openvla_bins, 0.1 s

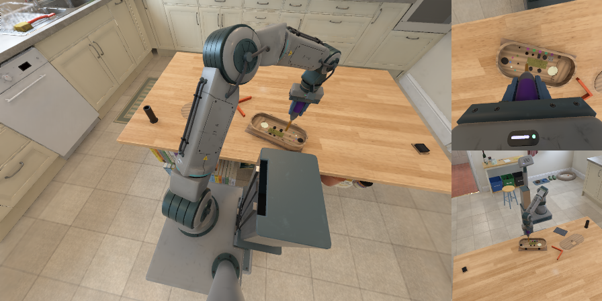R 310 -170 665, 0 53 85, -97 -20 13, 34. Base. Head -80 58. Camera 667, 0 -53 -85

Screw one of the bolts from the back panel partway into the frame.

128 130 132 128 128 128 57 128 128 128 128 128
